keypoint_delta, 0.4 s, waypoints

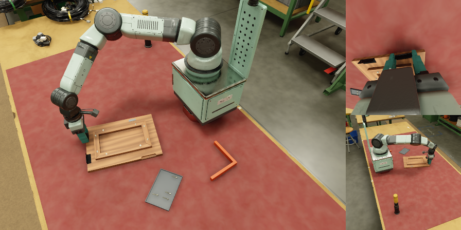R -396 899 662, 7 100 -3, -27 4 96, 45. Camera 1690, -1 76 65, 100 1 0

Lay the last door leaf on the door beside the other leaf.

R500503501498501509504500489
